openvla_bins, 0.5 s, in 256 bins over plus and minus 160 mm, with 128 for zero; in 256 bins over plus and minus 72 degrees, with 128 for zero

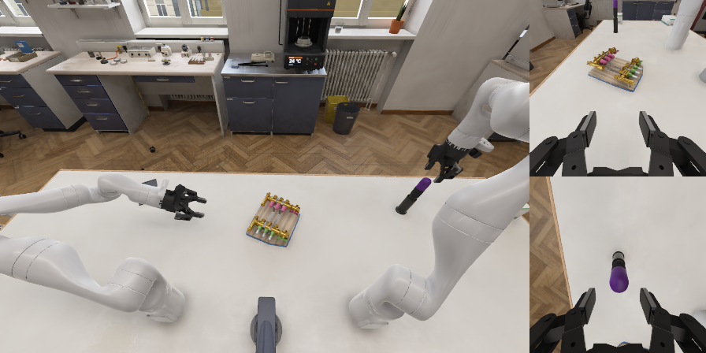R 653 -17 782, 1 68 74, -3 74 -68, 62. L -260 125 818, 87 30 40, 6 73 -68, 60. Camera 826, 0 -68 -73

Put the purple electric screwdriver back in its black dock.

127 119 119 128 128 128 185 128 128 128 128 128 128 179
